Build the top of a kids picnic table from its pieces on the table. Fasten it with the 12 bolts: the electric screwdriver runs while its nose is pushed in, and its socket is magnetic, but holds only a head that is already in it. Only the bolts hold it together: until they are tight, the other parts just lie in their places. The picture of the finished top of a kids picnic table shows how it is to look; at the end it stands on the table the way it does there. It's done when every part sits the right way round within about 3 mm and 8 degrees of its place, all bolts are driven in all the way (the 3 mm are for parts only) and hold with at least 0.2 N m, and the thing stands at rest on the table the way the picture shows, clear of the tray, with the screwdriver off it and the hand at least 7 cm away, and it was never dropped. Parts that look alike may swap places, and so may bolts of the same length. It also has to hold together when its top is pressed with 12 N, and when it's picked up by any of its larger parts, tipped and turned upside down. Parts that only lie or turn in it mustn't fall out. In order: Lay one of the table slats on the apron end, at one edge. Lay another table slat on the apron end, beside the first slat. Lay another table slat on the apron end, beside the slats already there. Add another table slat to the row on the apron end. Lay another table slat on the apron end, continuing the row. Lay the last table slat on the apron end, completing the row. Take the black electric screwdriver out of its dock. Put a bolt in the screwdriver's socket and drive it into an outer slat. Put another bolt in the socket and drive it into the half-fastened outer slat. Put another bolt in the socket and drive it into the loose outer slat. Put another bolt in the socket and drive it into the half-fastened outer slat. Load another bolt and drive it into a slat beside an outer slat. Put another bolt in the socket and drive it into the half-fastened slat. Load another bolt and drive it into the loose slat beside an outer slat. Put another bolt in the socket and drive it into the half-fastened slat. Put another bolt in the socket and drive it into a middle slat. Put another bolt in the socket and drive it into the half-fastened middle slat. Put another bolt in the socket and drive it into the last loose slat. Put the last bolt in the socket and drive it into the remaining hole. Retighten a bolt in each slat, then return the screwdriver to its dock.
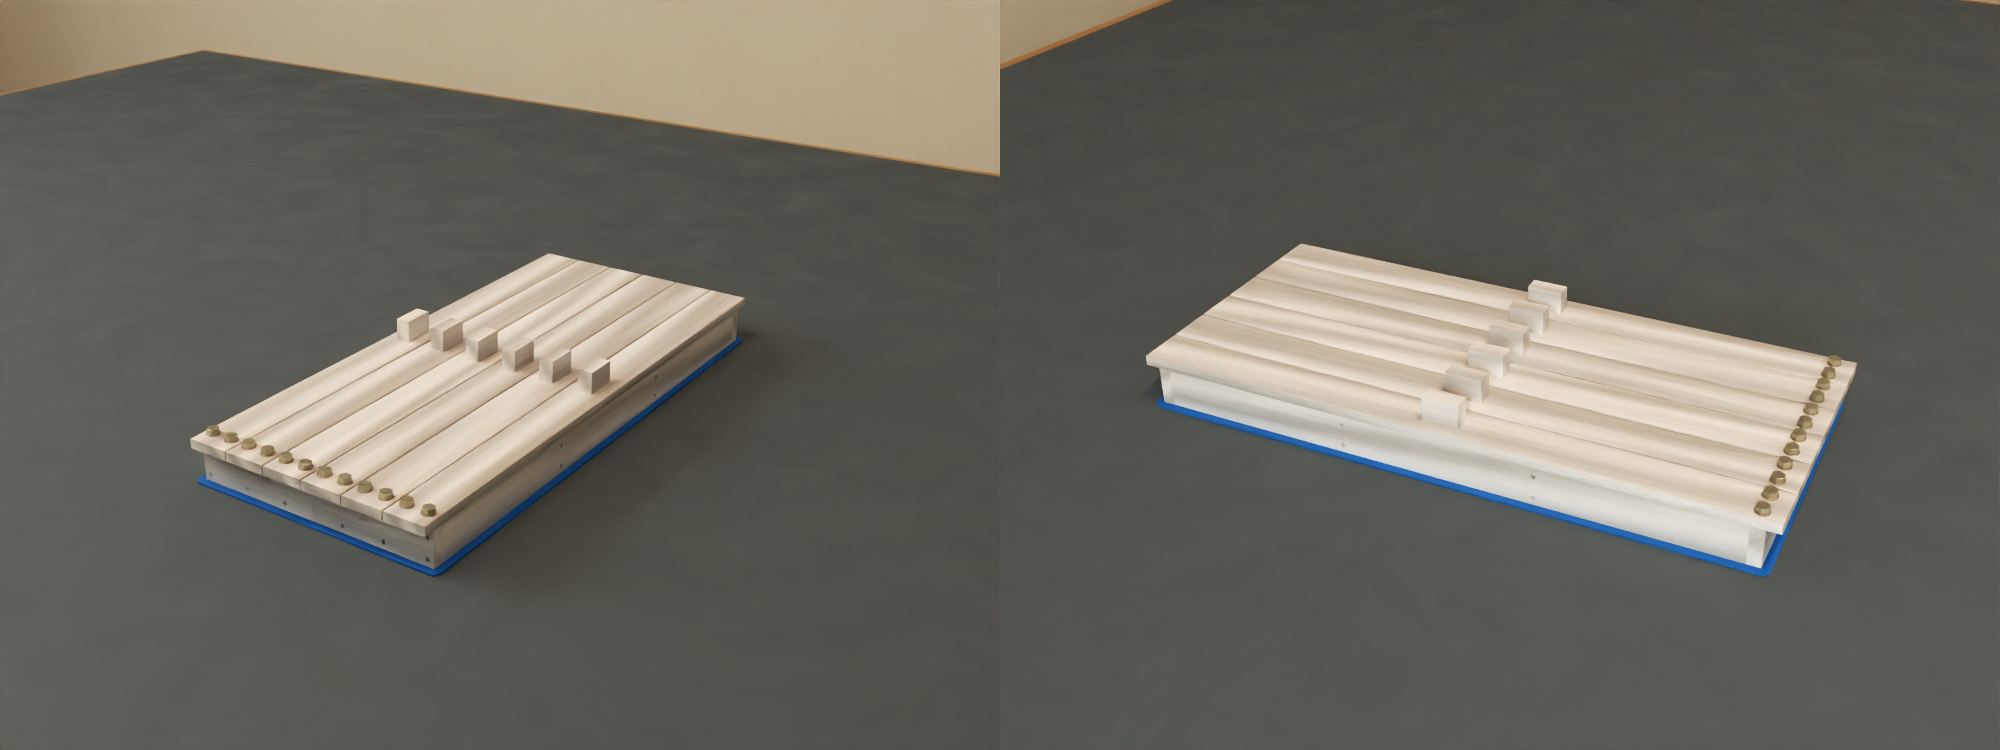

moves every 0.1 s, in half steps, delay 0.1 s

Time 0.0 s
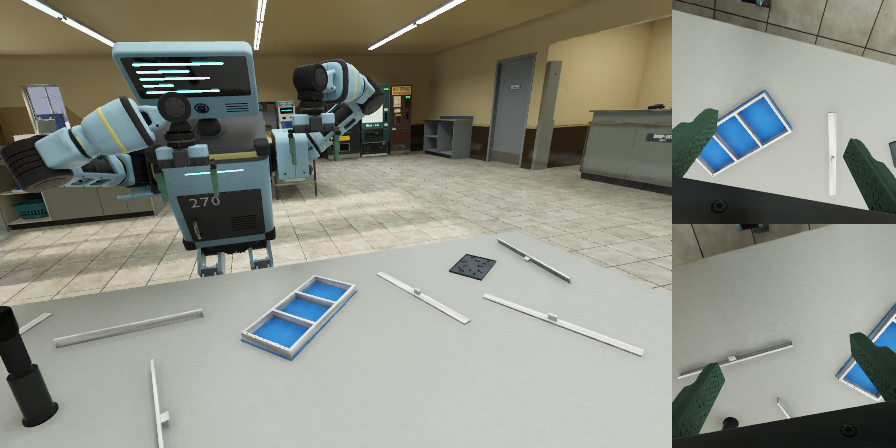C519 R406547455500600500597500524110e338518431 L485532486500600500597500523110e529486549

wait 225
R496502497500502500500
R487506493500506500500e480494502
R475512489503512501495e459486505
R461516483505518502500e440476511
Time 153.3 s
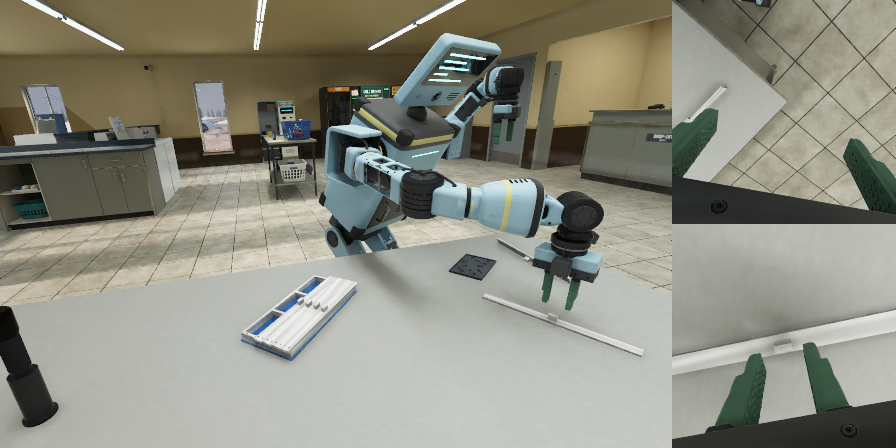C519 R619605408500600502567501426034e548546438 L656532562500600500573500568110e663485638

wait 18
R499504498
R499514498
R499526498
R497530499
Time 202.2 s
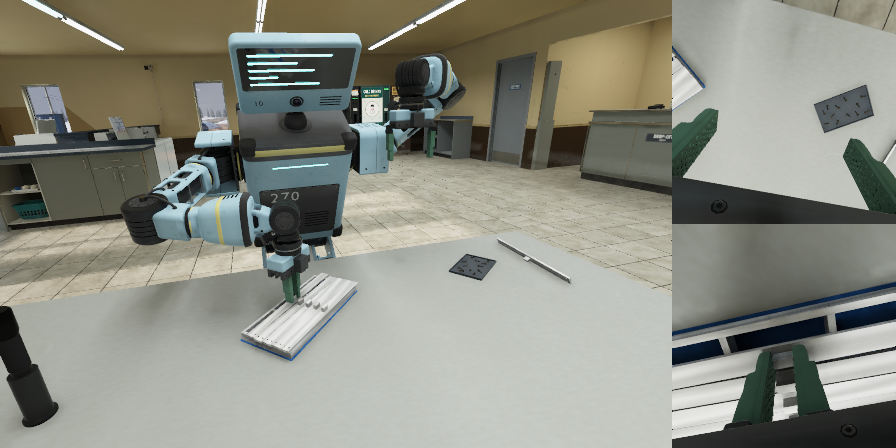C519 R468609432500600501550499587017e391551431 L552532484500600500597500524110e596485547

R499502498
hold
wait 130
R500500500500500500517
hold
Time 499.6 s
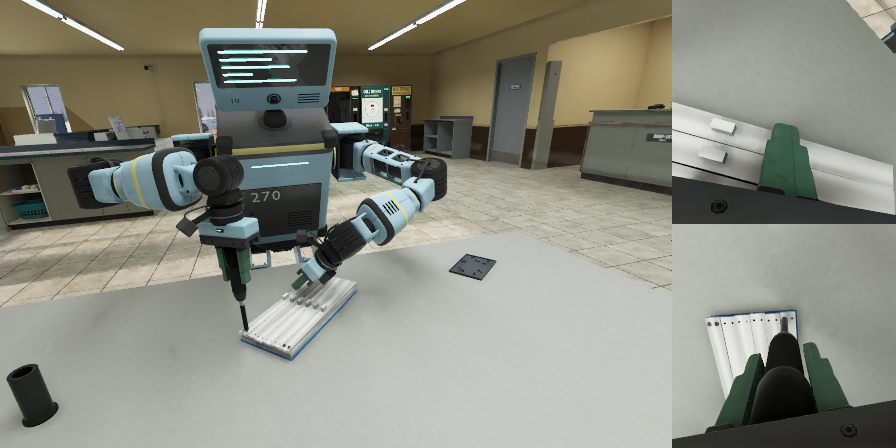C519 R445578402501600499407502537034e371529426 L468608446436570531544501590000e562544472

L500504500
R500500500
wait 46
R500504500
R500508500
hold
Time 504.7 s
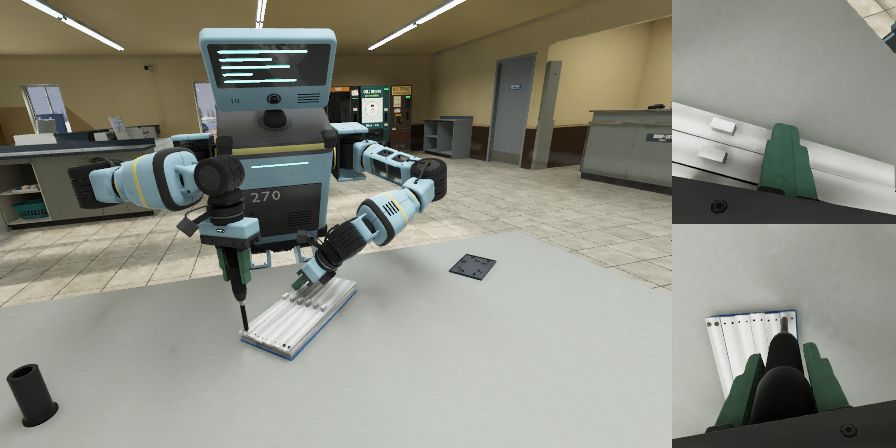C519 R445578402501600499407501537034e372529426 L468608446435570531544501590000e562545472

R500508500
R500508500
R500510500
hold
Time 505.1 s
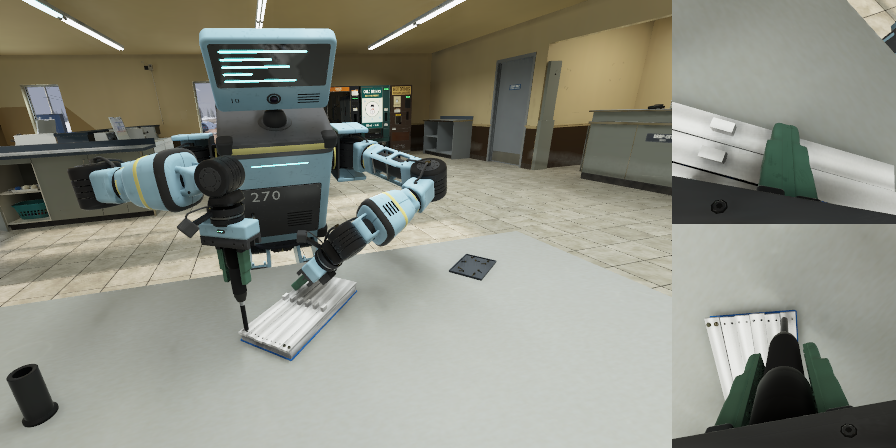C519 R445579402501600499407501537034e372530426 L468608446435570531544501590000e562545472

R500510500
L500504500
hold
R500510500
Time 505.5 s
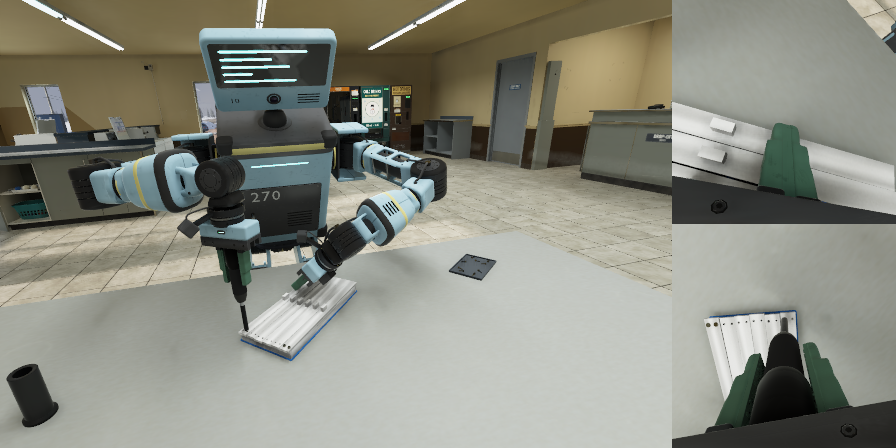C519 R445579402501600499407501537034e372530426 L468608446435570531544501590000e562545472

hold
hold
R500510500
hold
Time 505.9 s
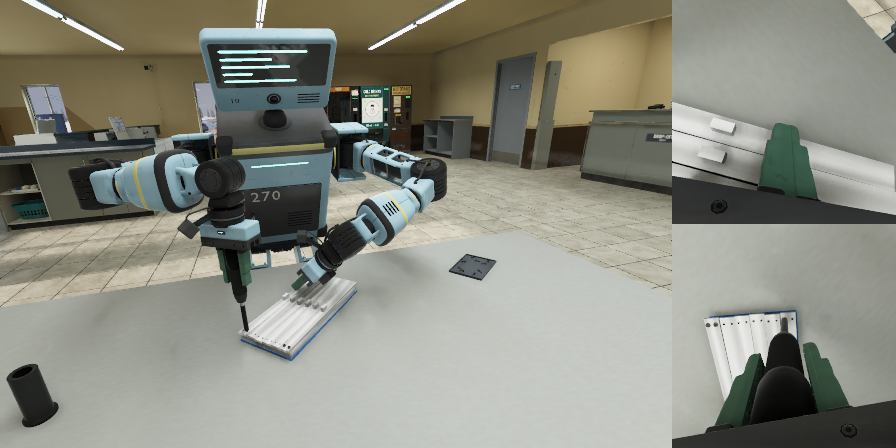C519 R445579402501600499407501537034e372530426 L468608446435570531544501590000e562545472

hold
R500510500
hold
hold
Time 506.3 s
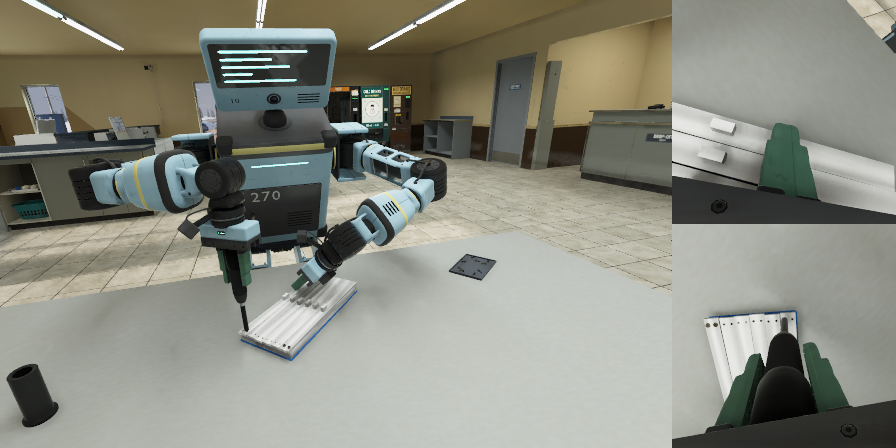C519 R445579402501600499407501537034e372530426 L468608446435570531544501590000e562545472

R500510500
hold
hold
R500510500
